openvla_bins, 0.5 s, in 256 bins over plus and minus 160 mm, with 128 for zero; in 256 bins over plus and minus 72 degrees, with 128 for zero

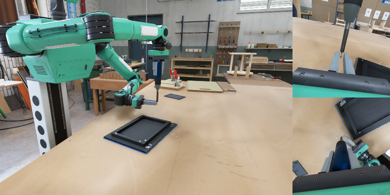R 65 -136 960, -1 96 27, -78 17 -60, 34. L 48 30 1012, 98 11 -17, -19 27 -94, 12. Base. Camera 391, 0 -96 -28

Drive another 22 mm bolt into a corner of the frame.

121 126 112 128 128 128 0 145 117 177 118 119 152 27 128 128 128
